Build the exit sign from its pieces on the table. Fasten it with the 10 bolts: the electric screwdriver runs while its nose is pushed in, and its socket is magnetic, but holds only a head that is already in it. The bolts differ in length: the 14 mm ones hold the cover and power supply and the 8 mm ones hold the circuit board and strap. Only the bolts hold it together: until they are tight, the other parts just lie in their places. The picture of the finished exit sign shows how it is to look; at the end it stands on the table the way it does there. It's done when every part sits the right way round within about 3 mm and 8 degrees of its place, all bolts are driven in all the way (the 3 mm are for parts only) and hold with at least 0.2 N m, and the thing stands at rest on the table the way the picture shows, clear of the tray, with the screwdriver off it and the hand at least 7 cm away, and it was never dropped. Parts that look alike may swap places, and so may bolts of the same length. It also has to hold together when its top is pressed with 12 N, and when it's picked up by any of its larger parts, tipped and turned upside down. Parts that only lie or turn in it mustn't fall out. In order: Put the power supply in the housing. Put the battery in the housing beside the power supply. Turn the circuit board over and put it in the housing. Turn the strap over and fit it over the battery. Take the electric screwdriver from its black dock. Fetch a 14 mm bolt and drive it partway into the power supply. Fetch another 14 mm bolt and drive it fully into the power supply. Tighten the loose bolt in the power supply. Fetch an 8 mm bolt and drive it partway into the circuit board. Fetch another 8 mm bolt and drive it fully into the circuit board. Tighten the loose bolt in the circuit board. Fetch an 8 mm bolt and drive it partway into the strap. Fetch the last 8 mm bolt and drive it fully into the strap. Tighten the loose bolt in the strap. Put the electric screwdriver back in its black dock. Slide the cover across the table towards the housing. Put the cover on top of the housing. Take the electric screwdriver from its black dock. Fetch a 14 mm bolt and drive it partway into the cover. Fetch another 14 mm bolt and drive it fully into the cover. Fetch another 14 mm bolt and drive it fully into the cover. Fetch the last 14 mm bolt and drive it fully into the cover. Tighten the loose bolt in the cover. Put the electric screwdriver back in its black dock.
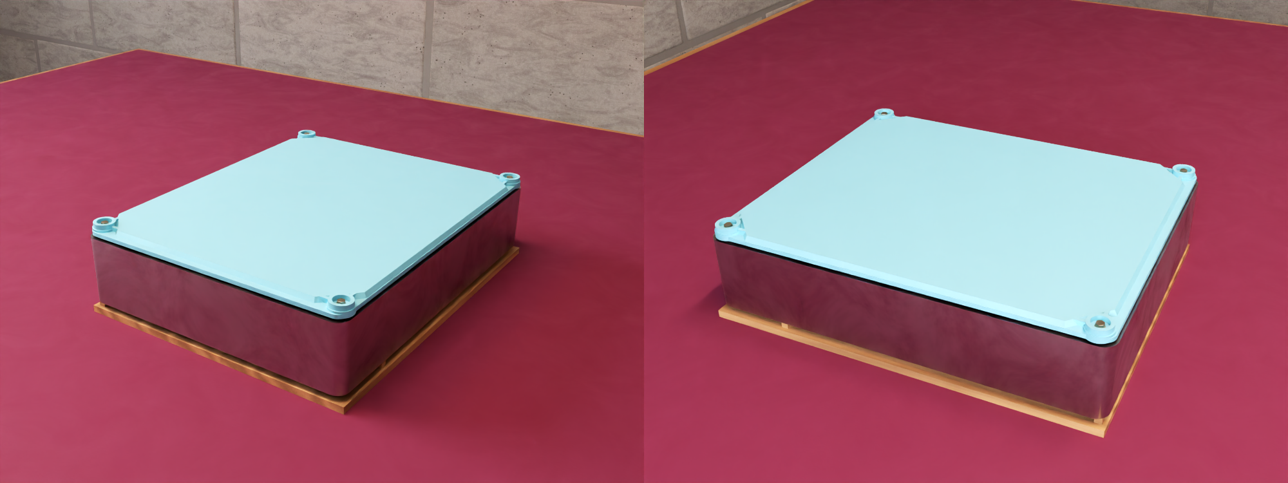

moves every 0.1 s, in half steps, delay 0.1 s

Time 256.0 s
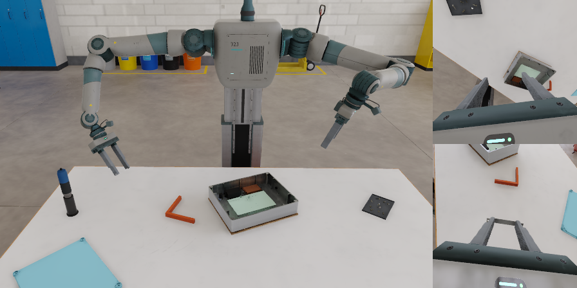C527 R396694559553579468458492410059e368574632 L608647535470594518443498418096e688591584

R624442482477496469500 L438466498507508518500
R623444481477496469500 L436466496507508518500
R619446479477498469500 L436466496507508518500
R619448479477498469500 L436466496506508520500
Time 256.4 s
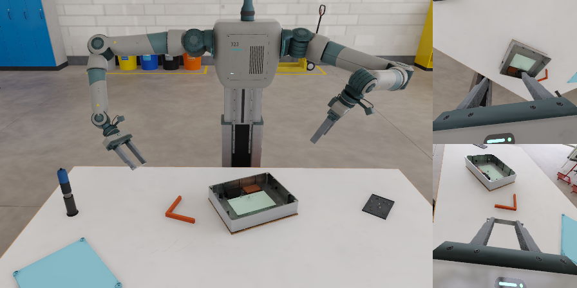C527 R417685556566564461458488410059e368573632 L597641535462589524440495420096e684593577

R617448481477498469500 L436466496506508520500
R620446484474498469500 L438466498506506520500
R614448486476498470500 L442466499506506517500
R590456491481498476500 L456474499503504514500
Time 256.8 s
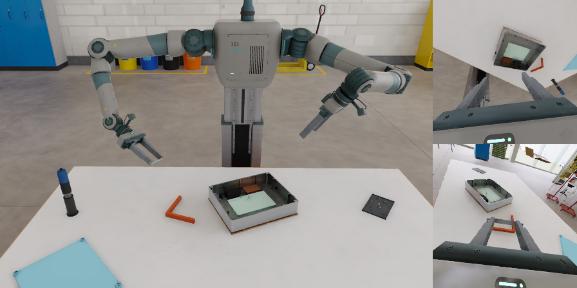C527 R437677553577545454457483411059e368578631 L586636533453583529437491423096e679596571

R565468494487498485500 L467480499503504511500
R544478495491500489500 L477486500
R540482497493500490500 L480488500501502507500
R538484495493500490500 L483488500501502507500
